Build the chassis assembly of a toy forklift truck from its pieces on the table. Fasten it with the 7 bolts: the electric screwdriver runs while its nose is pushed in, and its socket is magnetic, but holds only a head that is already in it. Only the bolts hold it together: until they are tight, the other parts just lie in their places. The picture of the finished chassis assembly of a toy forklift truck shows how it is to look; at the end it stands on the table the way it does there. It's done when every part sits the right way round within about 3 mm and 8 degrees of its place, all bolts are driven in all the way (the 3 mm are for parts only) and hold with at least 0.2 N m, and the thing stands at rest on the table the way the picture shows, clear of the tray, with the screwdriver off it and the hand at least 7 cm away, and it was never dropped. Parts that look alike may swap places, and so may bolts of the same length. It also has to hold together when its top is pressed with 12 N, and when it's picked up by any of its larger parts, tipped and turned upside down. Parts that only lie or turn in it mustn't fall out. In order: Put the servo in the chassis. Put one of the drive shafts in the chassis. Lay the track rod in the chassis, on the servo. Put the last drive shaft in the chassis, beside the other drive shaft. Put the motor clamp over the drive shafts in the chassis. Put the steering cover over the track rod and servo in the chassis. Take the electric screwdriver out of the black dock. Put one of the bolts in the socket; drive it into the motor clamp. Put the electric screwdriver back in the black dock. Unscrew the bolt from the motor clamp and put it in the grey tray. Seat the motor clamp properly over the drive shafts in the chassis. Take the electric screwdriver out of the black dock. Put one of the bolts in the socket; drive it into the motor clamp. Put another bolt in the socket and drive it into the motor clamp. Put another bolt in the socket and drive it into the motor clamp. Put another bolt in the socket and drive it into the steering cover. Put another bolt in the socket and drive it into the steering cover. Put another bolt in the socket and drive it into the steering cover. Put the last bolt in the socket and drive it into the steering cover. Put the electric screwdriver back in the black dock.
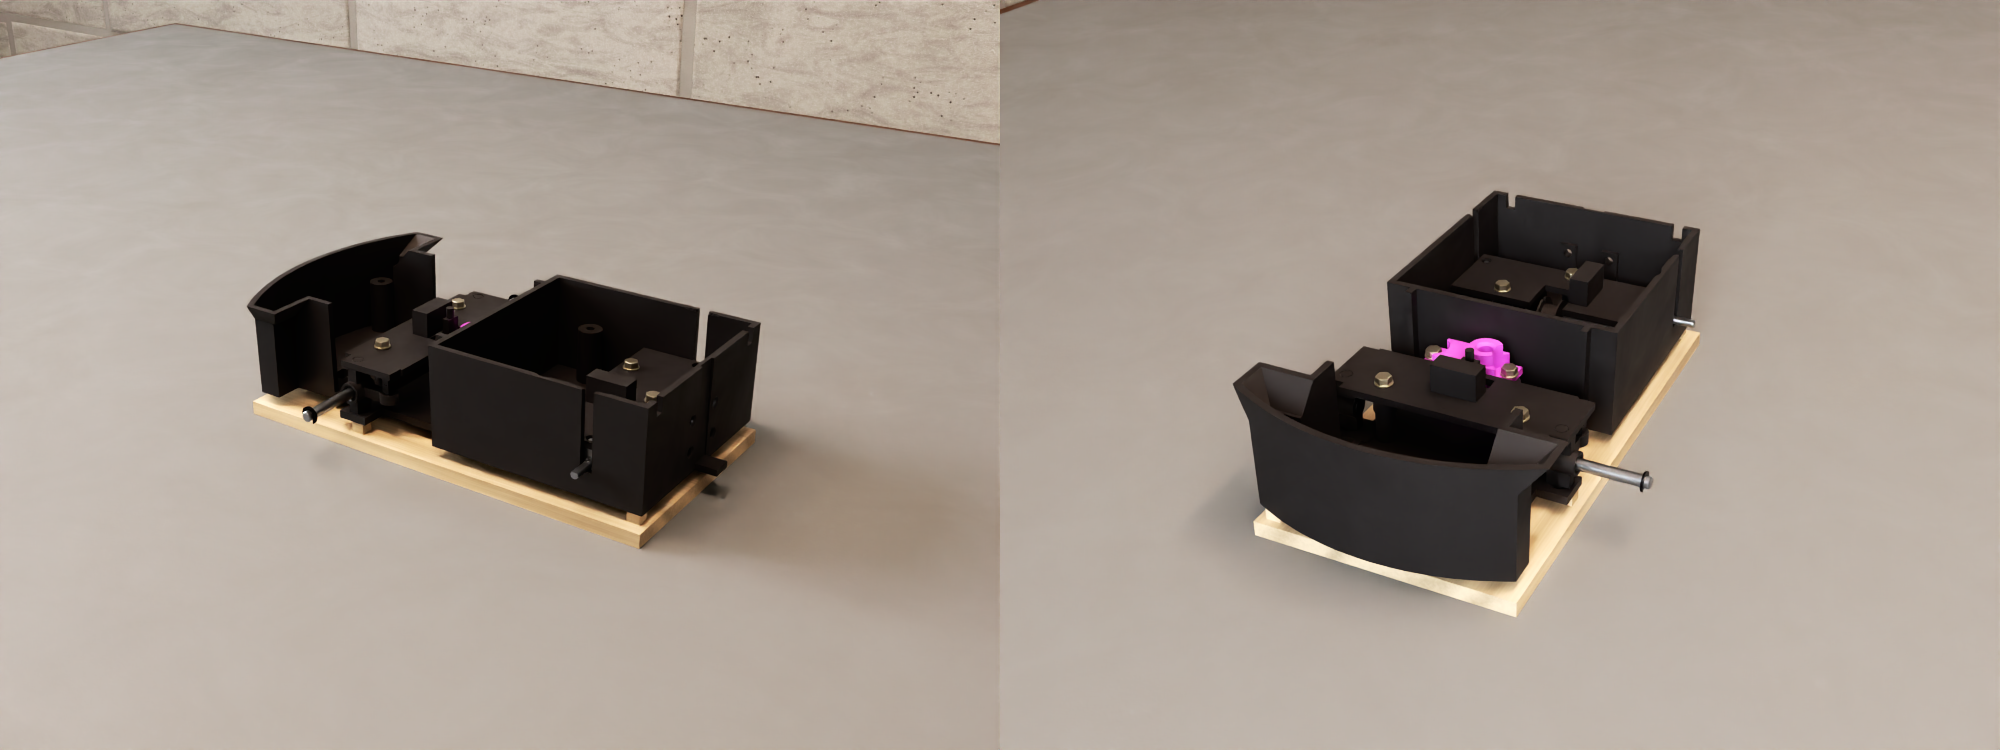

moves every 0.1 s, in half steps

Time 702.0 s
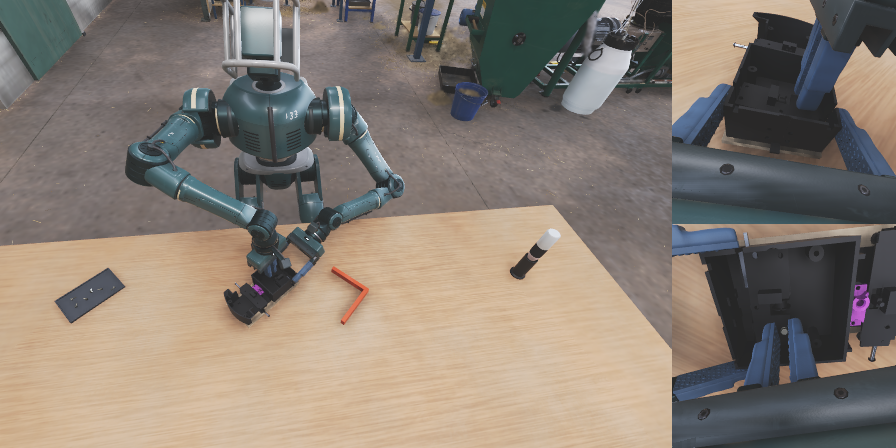C549 R458708378500600500438500422010e391627398 L466706378437531429425500566093e556698468

R500500500500598500500
R500500500500596500500
R500500500500596500500
R500500500500596500500
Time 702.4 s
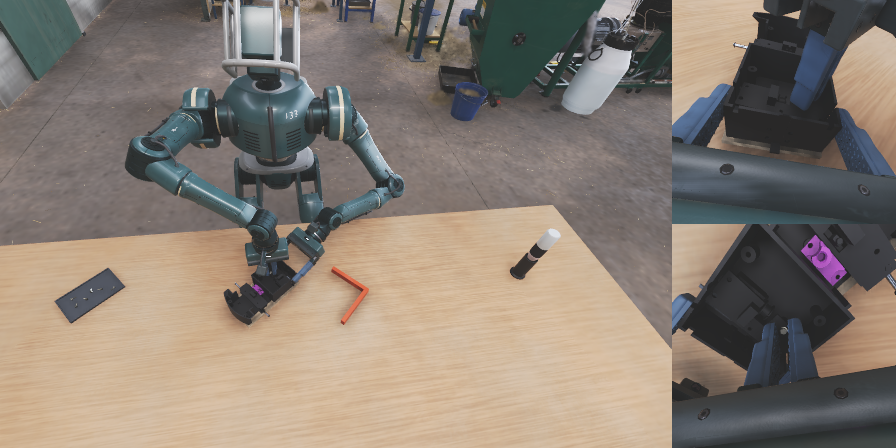C549 R458708378500600500401500483010e392623399 L466706378437531429425500566093e556698468

R500502500500596500500
R500502500500596500500e513480504
R501500502500596500500
R500500500500596500500
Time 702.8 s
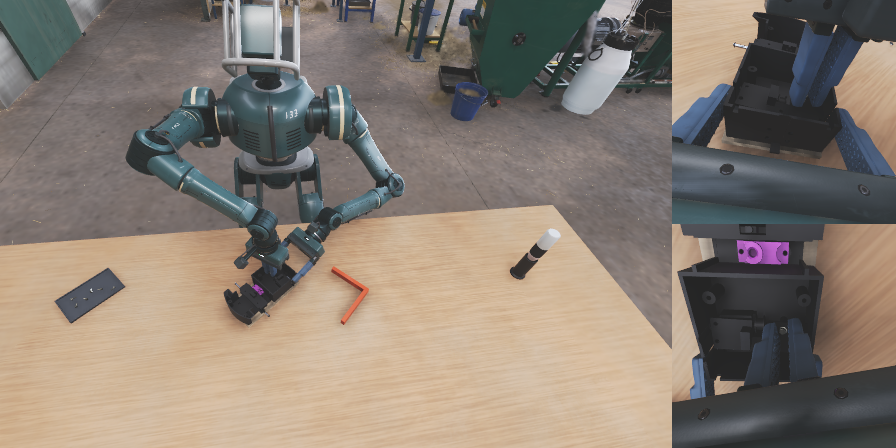C549 R458708378500600500410500544010e394619400 L466706378437531429425500566093e555697468

R500500500500596500500
R502500499500588500500
R500500500500576500500
R499500498500552500500
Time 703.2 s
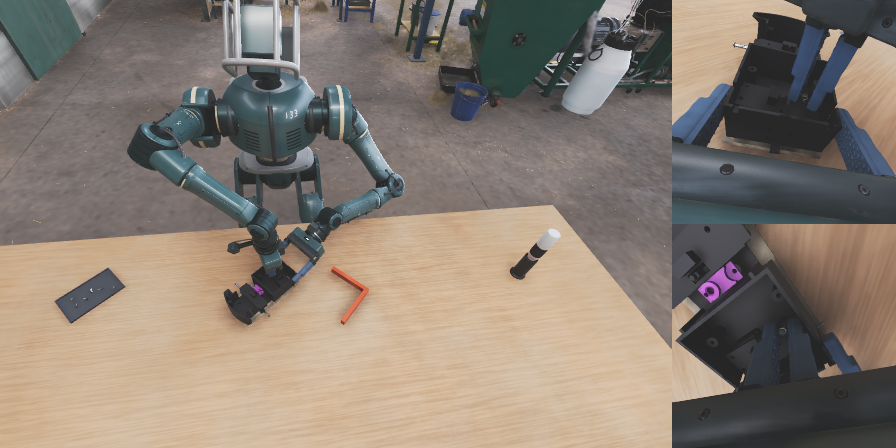C549 R458708378500600500460500592010e396616401 L466706378437531429425500566093e555697468

R499500498501524502500
hold
R501500502500500500500
hold
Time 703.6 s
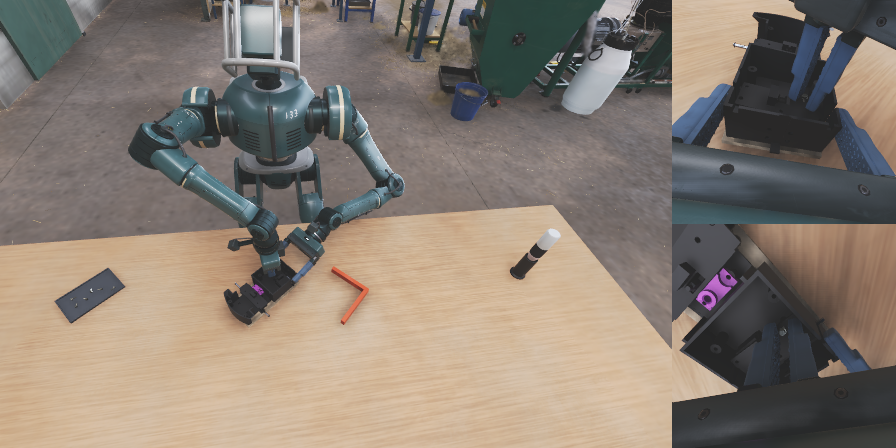C549 R458708378499600500466500594010e397616401 L466706378437531429425500566093e555697468

hold
hold
R499500498500500500490
hold
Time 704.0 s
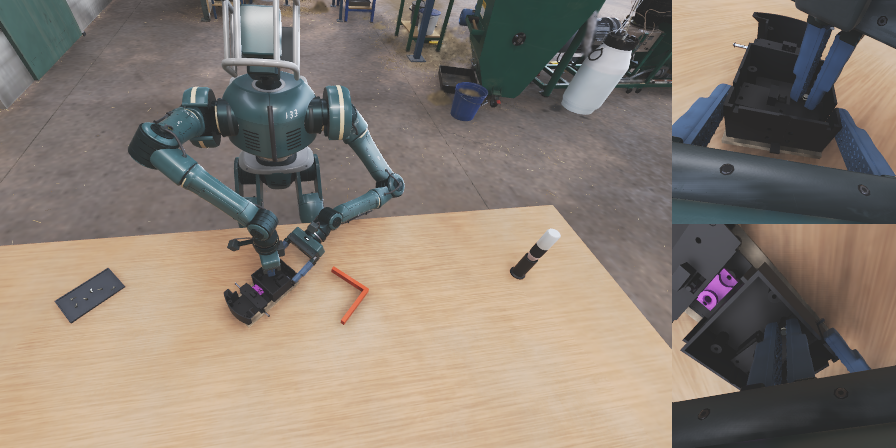C549 R458708378500600500466500594006e397616401 L466706378437531429425500566093e555697468

hold
hold
R500500500500488500500
R500500500500464500500
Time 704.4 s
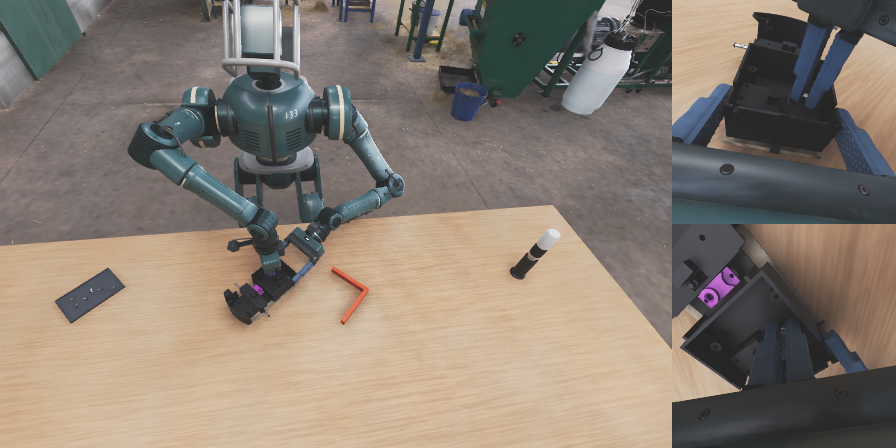C549 R458708377500600500459500591006e397616401 L466706378437531429425500566093e555697468

R501502502502438499500
R500502500500418500500
R500500500500408500500
R500500500500404500500
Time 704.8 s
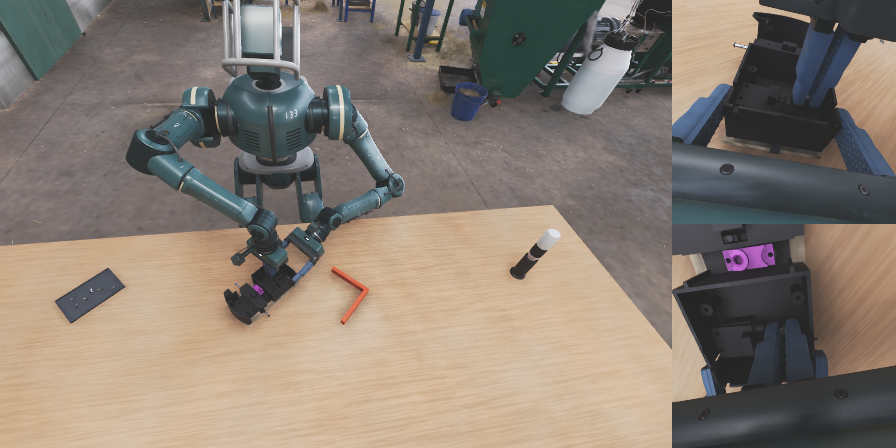C549 R458708378500600500414500551006e394619400 L466706378437531429425500566093e555697468

R500502500500404500500
R500502500500404500500e494512497
R500502500500402500500
R499502498500404500500
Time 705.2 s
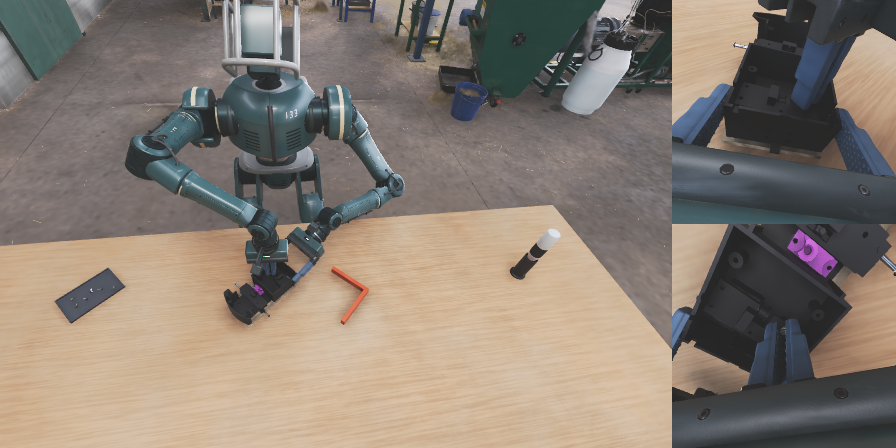C549 R458708378500600500401500489006e393622399 L466706378437531429425500566093e555697468

R499500498500404500500
R499500498500404500500
R502500499500404500500
R503500501502404499500
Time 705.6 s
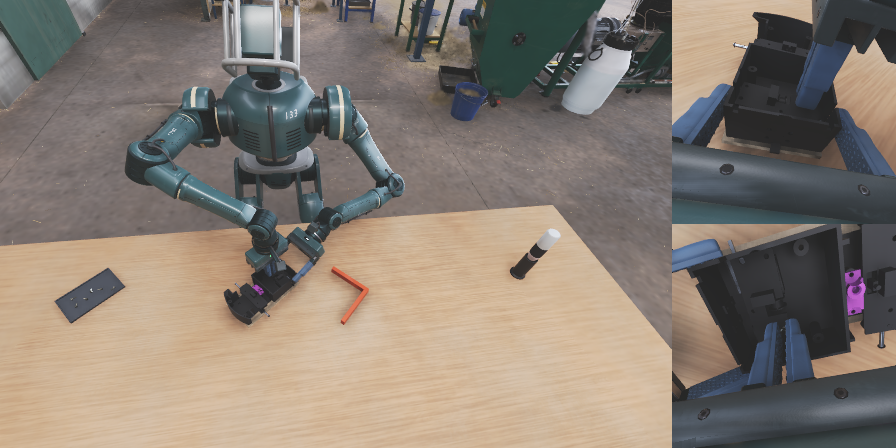C549 R458708378500600500432500427006e391626398 L466706378437531429425500566093e555697468

R502500499502402499500e497508499
R502502499500402500500
R502500499499412498500
R502500499501428497500
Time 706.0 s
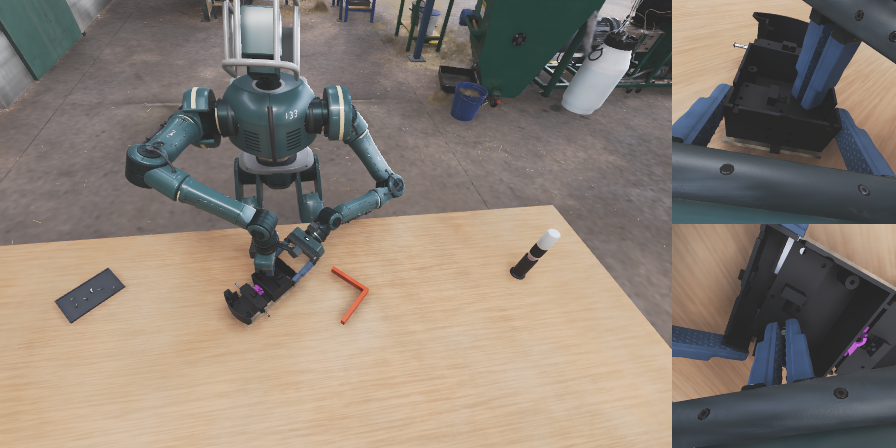C549 R458708378500600500496500400006e390628398 L466706378437531429425500566093e555697468

R502500499500452500500
R502500499500478500500
hold
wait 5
R501498502
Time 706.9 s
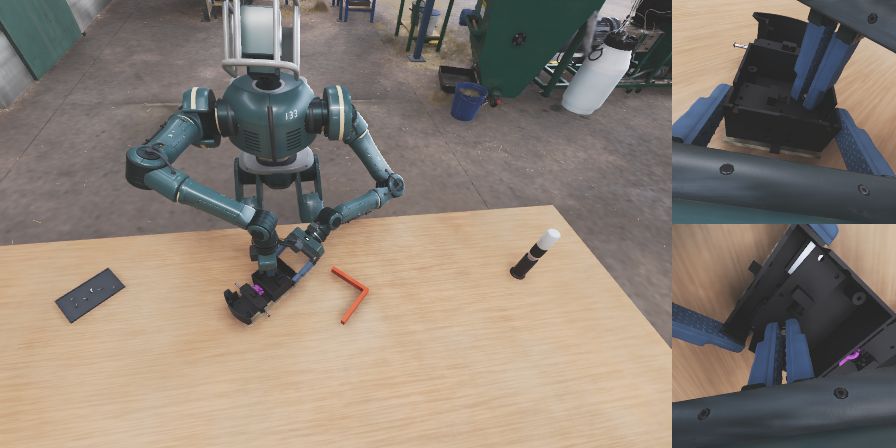C549 R458708378500600501518500402006e390629397 L466706378437531429425500566093e555697468

hold
hold
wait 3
R500498500
hold
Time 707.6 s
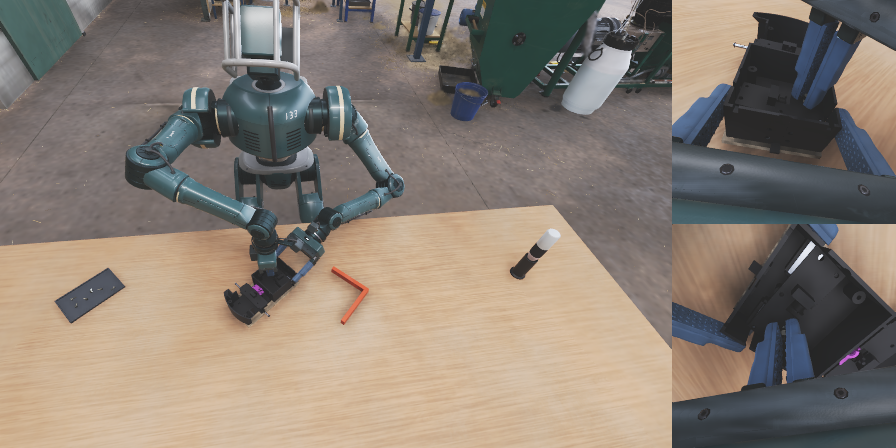C549 R458708378500600500518500402006e389629398 L466706378437531429425500566093e555697468

hold
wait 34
R502498499
R502496499
R502494499
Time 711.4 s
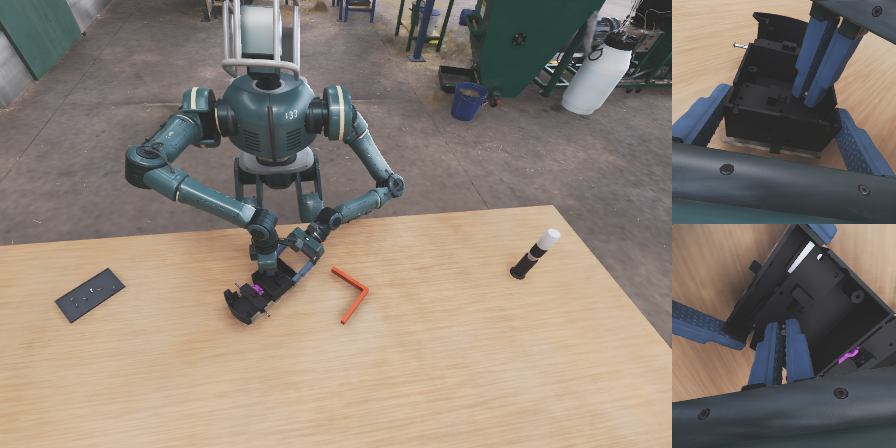C549 R458707378500600501518500402006e389629398 L466706378437531429425500566093e555697468

R502494499
R502494499
R500494500
R498494501
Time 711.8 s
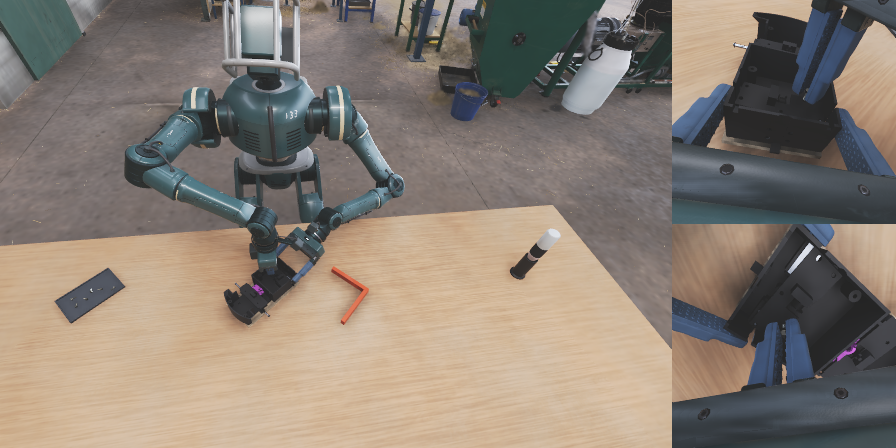C549 R458706378501600500518500402006e389628398 L466706378437531429425500566093e555697468

R499496498
R499498498
hold
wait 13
R500498500
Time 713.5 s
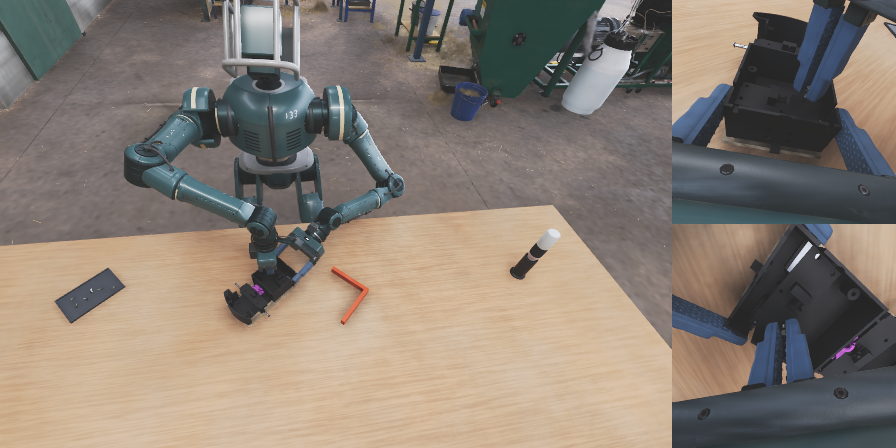C549 R458705378500600500518500402006e389628398 L466706378437531429425500566093e555697468

R500484500
R497468499
R481458498499500498500
R461456498501500497500
